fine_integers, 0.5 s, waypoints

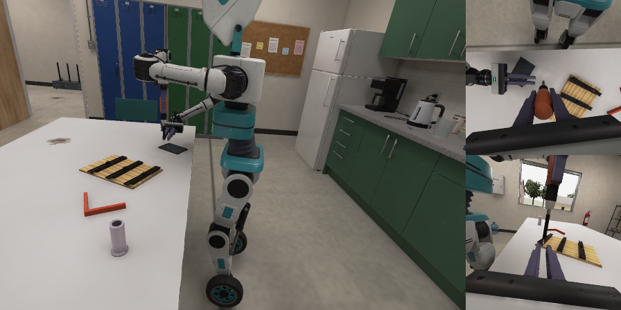R 415 -93 97, -11 99 -13, 99 11 0, 14. L 410 -47 265, -1 1 -100, -34 94 1, 35. Base. Camera -44 1127 578, 6 -92 -40, -99 -11 11
41487,-9294,9740,-12205,-13559,-10700,1399,40954,-4677,26475,5346,-30867,-175,3486,0,0,0

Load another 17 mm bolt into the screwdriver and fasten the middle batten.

42117,-5734,9777,-11478,-14033,-10099,1399,41218,-1137,26488,6604,-30605,-69,2523,7,2,2293
